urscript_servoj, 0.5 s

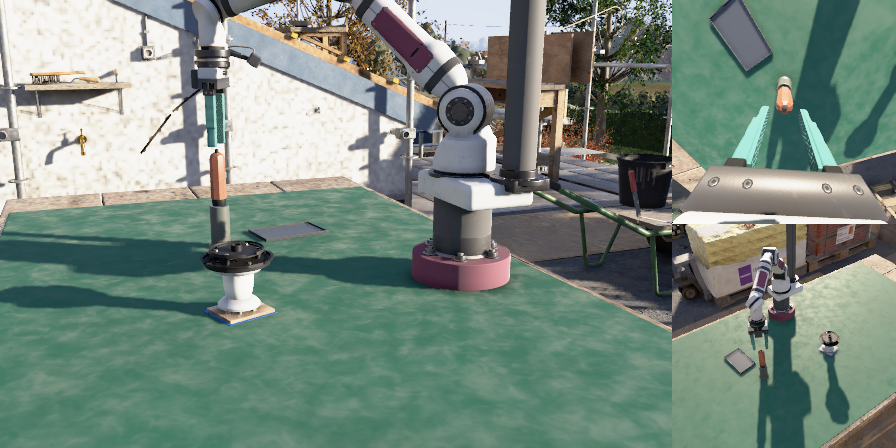R joints 44 39 65 -27 89 -43, 358 -342 219, 1 0 -100, 46 89 0, 44. Camera 615 1044 391, -33 -91 -24, -94 34 -1
servoj([0.7640, 0.6876, 1.1341, -0.4628, 1.5584, -0.7457])
rq_move(116)

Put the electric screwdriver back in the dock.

halt
